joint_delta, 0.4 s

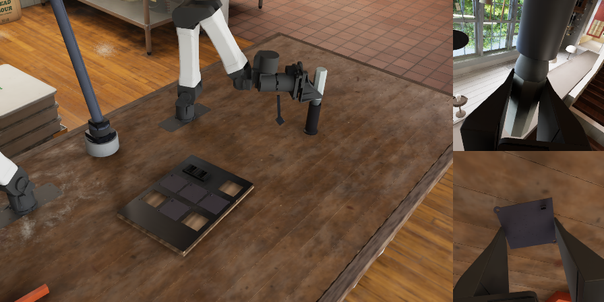R joints -70 22 96 62 90 -99, 145 -663 43, 0 0 -100, -49 87 0, 60. L joints -22 -1 149 -56 117 1, 420 530 143, 65 76 -3, -76 65 0, 34. Camera 1034 -653 883, -51 62 -60, 75 66 4

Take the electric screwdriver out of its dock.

R618426559512500643498 L500500500500500500490
